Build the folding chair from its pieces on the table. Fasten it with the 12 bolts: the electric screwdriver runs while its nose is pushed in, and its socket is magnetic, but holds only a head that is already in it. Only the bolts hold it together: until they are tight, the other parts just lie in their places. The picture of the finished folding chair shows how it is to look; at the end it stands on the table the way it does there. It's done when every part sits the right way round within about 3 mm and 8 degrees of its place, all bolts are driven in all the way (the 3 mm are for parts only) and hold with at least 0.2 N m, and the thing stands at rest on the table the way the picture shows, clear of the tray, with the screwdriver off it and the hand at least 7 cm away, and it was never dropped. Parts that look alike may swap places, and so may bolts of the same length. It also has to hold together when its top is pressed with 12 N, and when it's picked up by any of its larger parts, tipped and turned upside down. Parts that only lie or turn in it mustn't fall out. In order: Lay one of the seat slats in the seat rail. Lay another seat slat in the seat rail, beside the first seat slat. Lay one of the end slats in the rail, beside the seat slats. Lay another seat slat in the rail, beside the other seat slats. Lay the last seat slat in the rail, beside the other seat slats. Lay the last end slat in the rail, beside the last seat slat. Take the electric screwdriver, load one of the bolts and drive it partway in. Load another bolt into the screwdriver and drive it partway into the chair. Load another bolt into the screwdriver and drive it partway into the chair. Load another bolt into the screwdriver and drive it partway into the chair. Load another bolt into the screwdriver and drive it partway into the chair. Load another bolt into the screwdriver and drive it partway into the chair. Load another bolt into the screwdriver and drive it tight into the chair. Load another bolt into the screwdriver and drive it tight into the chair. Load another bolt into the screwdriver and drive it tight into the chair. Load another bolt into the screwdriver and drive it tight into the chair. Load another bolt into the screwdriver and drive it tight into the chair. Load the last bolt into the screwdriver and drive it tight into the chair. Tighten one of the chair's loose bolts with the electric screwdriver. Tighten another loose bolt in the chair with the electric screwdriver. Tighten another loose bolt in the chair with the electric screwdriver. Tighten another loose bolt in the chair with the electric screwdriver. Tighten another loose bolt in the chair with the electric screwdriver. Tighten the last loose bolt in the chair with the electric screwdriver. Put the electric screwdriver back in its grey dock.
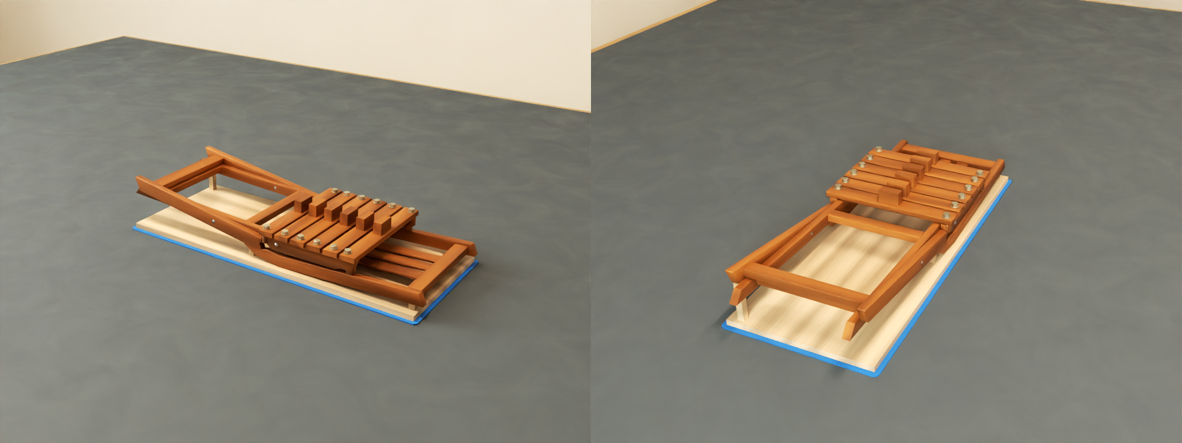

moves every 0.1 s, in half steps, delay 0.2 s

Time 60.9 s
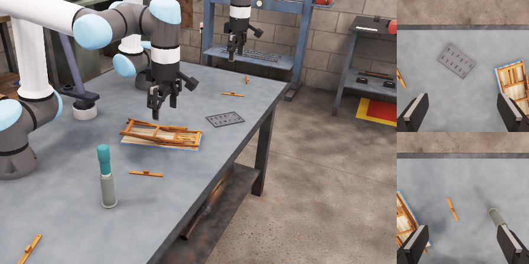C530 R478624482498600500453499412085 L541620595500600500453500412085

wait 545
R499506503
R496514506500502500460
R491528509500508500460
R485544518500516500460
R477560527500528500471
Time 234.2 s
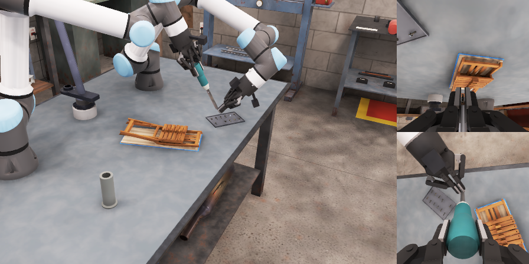C530 R503625570545589502455525414034 L527664571432573496506500400019

R489478499 L515484501499500498500
R480464498498498501500 L525474506494504496500
R470454491497494505500 L530468513488510489500
R458454482494488513500 L526476527480520477500
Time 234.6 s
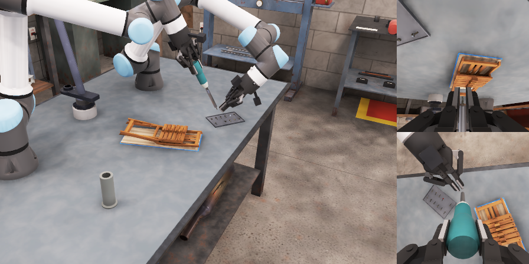C530 R501622570545589502455525414034 L530662571433574496505500400008

R447464475491482518500 L517490539472530467500
R444480470490480520500 L506504551468538460500
R445498468490480520500 L496518556468540456500
R444508464491478522500 L487526561471544453500
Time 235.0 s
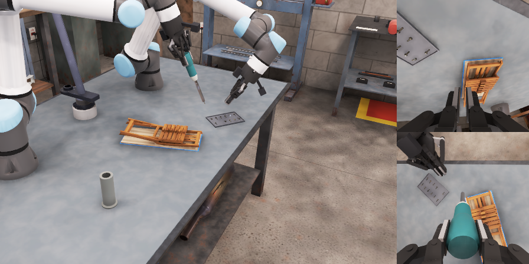C530 R491613566536593502462517409034 L535658578447584493486483402008

R444516464492478522500 L484532560476544453500
R446524465494478521500 L482536559480546452500
R451532466495478523500 L479542558484546453500
R451540466493478523500 L479548556489546453500
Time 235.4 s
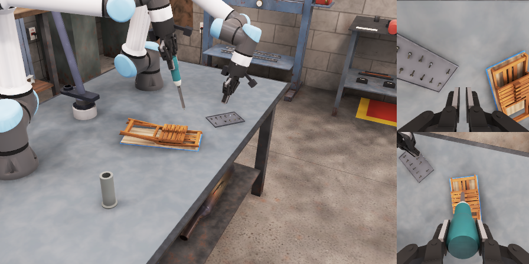C530 R479615558521598501476506403034 L532664591474596487448474418008

R459548472494480521500 L480554549492542456500
R470556480497482516500 L485560539496536461500
R483558487498488513500 L490562527499526471500
R492550494498494507500 L494556515501514483500
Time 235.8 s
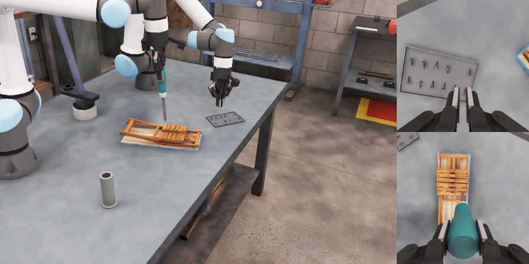C530 R469625551505600500492501400034 L528675602501598482419490443008

R497540497 L498546507501506491500
R498526501 L499532503
R500510500 L498516501
R500504500 L500506500
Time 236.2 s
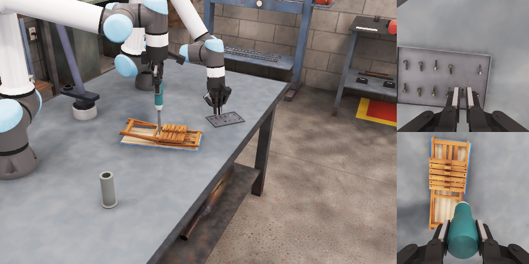C530 R468635550500600499496499400034 L527686605510598482413500451008

R500500500 L500502500
hold
hold
hold
hold
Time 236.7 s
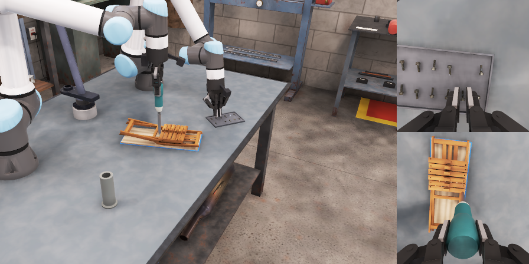C530 R468636550501600499496500400034 L527687605510598482413500451008

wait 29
L500506500
L502510499
L502512499
L500512500
L500512500
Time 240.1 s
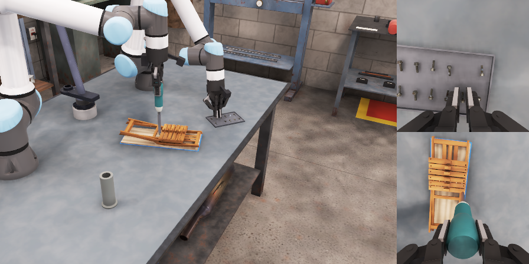C530 R468636550501600499496500400034 L527689605510598482413500451008

L500510500
L500506500
L500504500500500500495
hold
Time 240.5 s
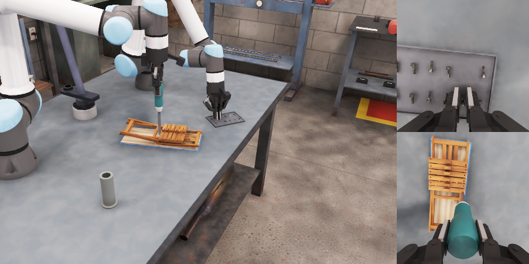C530 R468636550501600499496500400034 L527691605510598482413500451008

hold
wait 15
R500500500
R500506500
R499514498
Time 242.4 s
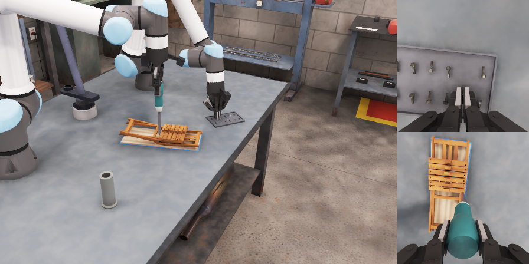C530 R468636550501600500496500400034 L527691605510598482413500451002

R497512499
hold
hold
hold
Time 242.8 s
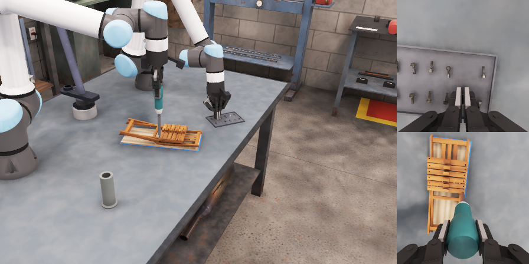C530 R467639550500600500496500400034 L527691605510598482413500451002

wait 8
R502498499
hold
hold
hold
hold
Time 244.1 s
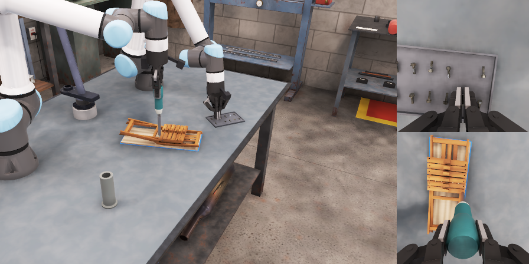C530 R468639550501600500496500400034 L527691605510598482413500451002

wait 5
R500500500
R500504500
R500508500
R500506500
R500502500
hold
